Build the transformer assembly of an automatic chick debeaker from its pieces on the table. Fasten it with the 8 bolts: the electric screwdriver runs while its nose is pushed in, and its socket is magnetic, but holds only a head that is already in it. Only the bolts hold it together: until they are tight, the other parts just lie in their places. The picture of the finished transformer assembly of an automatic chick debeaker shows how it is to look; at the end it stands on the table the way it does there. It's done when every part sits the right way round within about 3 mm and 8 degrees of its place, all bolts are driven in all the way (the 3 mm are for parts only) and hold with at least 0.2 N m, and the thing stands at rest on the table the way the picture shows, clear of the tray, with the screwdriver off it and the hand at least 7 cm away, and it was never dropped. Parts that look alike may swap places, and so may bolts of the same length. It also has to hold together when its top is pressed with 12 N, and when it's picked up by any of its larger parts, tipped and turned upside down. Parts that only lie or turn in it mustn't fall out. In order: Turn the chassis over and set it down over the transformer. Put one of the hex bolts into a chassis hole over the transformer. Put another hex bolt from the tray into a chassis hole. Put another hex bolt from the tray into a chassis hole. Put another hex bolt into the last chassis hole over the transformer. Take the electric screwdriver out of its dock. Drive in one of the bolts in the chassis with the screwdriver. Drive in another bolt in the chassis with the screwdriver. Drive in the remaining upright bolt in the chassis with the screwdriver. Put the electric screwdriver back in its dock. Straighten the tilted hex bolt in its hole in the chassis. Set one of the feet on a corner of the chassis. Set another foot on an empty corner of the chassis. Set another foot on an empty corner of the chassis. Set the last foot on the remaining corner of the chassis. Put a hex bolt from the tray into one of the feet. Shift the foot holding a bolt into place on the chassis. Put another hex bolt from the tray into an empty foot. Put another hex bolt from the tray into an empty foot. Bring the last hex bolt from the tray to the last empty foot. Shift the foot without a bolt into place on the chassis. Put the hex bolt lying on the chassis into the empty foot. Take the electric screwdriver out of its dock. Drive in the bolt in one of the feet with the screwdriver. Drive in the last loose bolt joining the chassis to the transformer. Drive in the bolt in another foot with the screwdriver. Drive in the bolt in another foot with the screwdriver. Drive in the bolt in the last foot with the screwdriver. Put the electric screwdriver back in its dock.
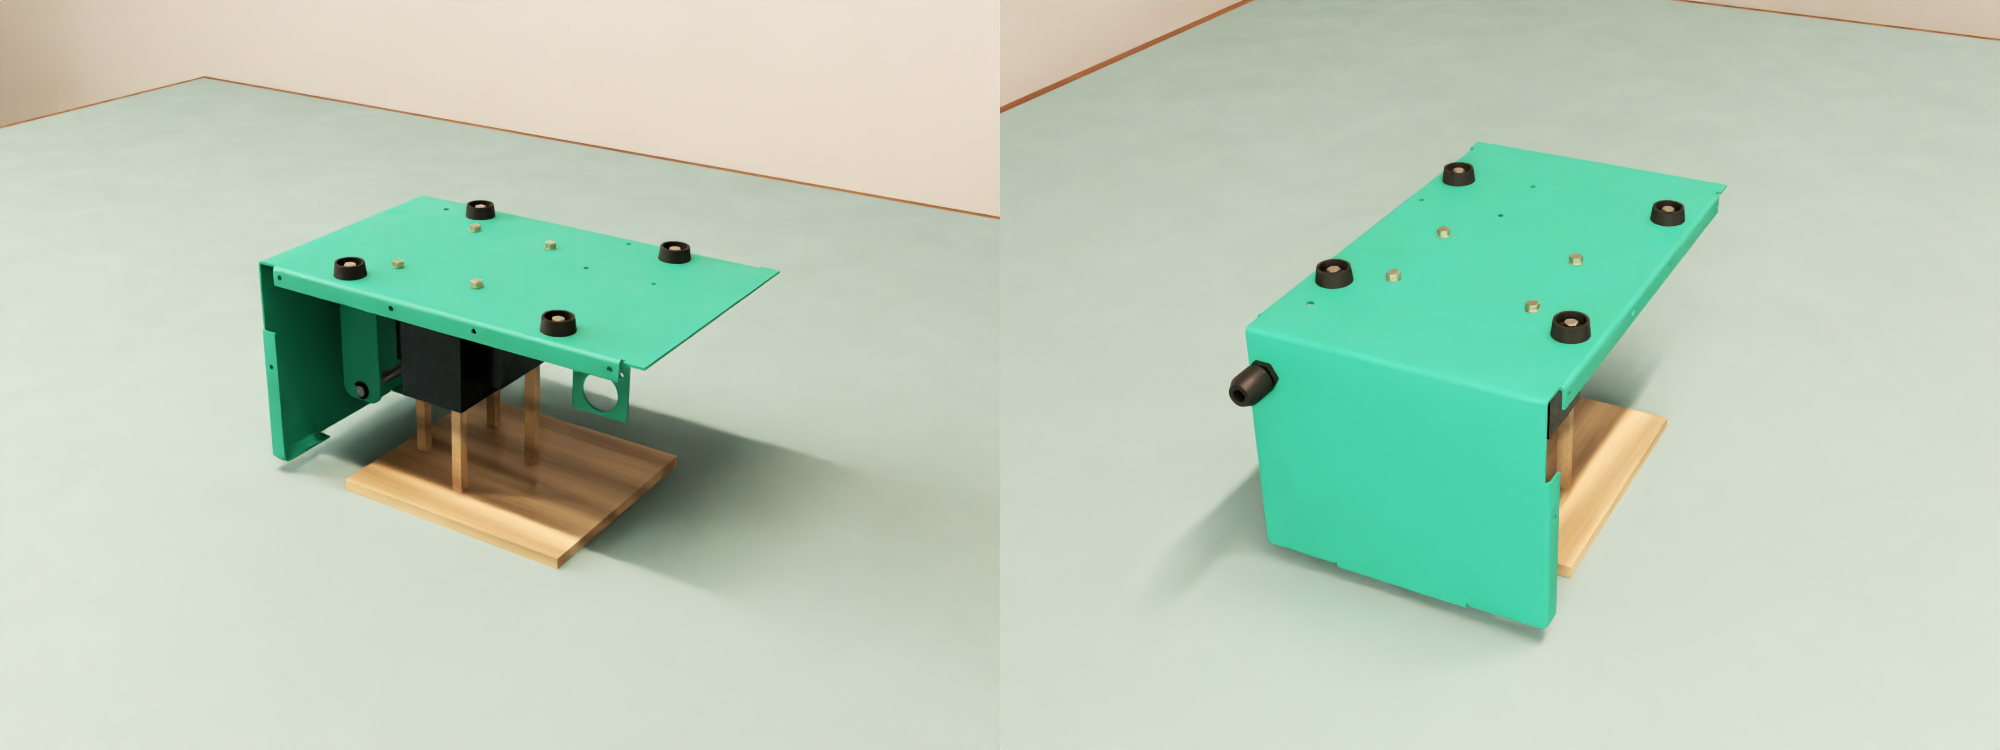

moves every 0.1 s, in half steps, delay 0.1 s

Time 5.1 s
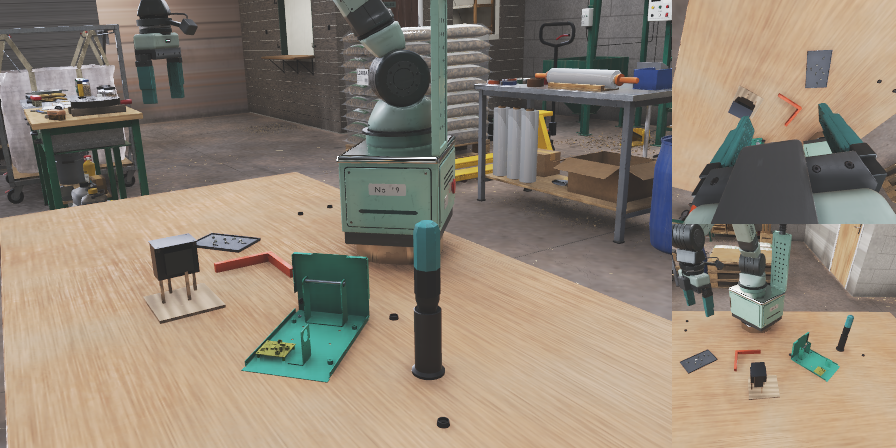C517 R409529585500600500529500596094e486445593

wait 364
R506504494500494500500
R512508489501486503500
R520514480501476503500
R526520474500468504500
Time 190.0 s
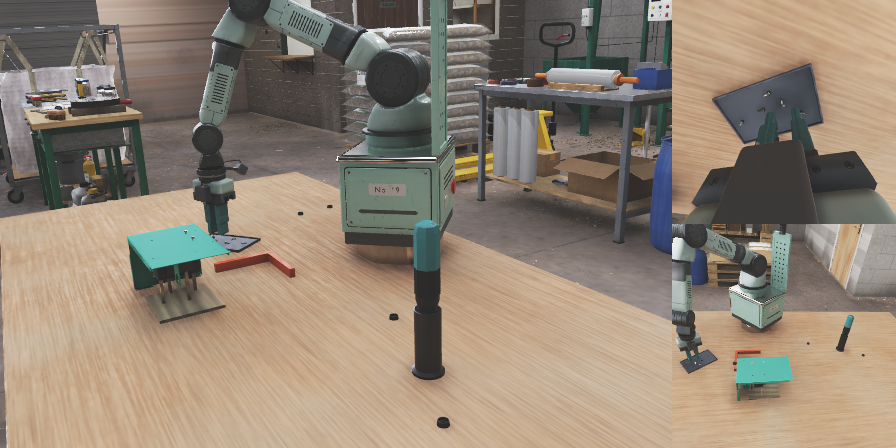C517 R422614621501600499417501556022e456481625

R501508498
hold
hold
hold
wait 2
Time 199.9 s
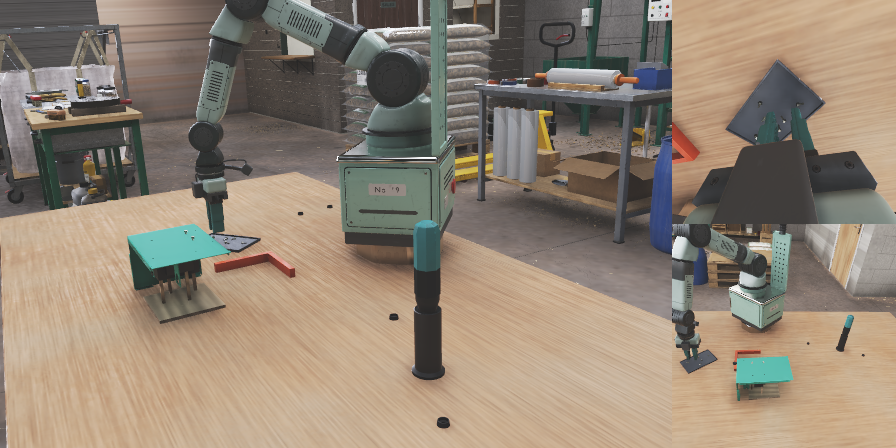C517 R421612621500600500461500592022e455479620

R497500501500536500500
R499500502500538500500
R497500501500538500500
R496502502500538500500
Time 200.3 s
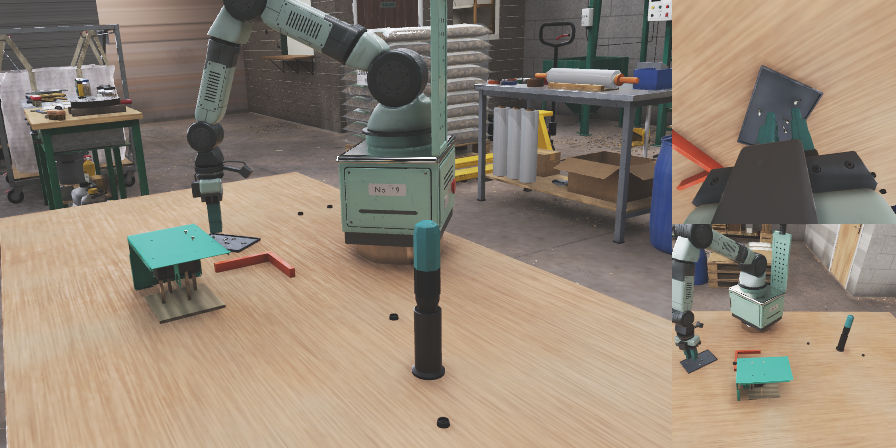C517 R420612621500600500492500600022e454479617

R499500502500536500500
R500500500500536500500
R499500502500536500500
R497500501500538500500
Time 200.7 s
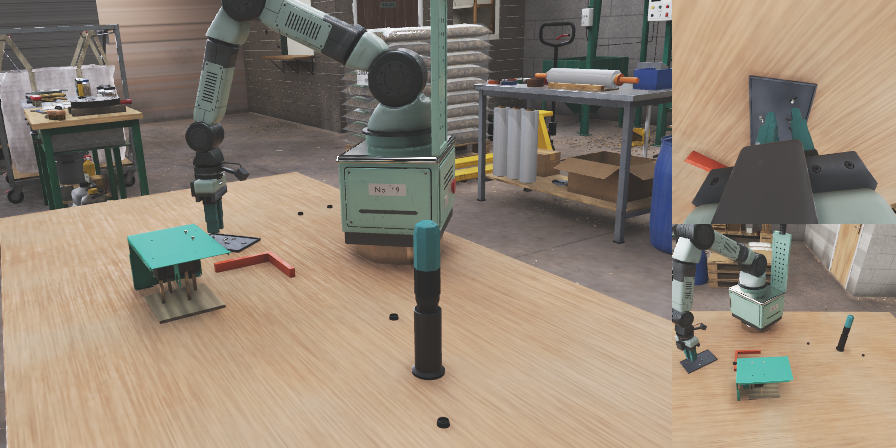C517 R420612622500600500516500599022e454480615

R497498501500538500500
R497498501500536500500
R496498502500538500500
R498500503500538500500
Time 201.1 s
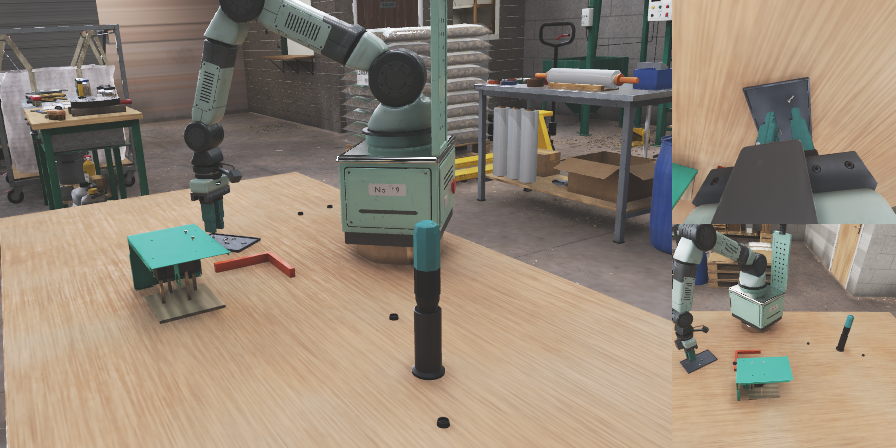C517 R419612622500600500547500588022e453480612

R499500502500536500500
R497498501500536500500
R497496501500538500500
R497496501500538500500
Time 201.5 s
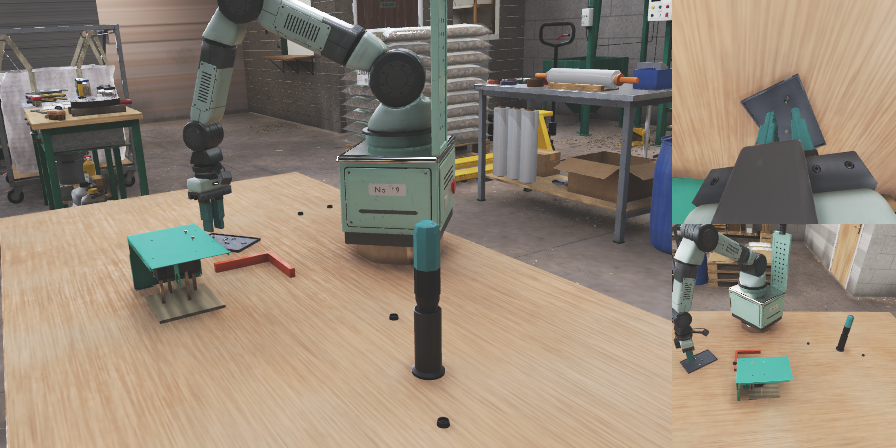C517 R419612622500600500570500571022e453480609

R499498502500538500500
R499498502500538500500
R497498501500538500500
R497500501500536500500
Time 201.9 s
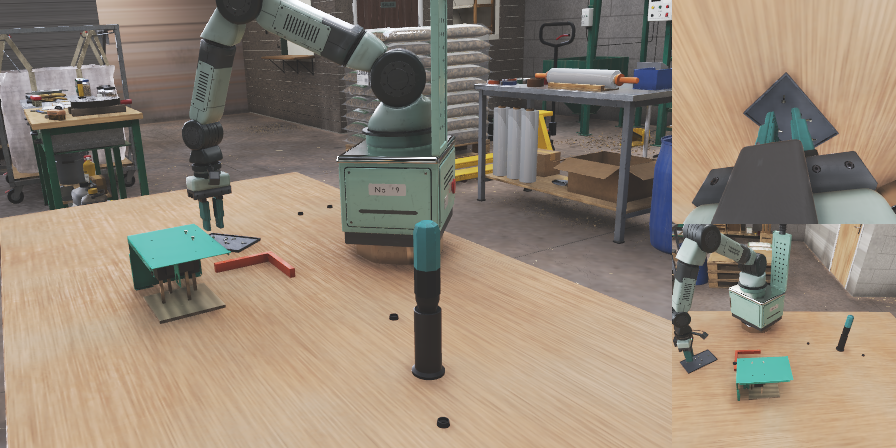C517 R418611623500600500586500551022e452480607

R499508502500534500500
R498518499500528500500
R498522499500516500500
R500524500
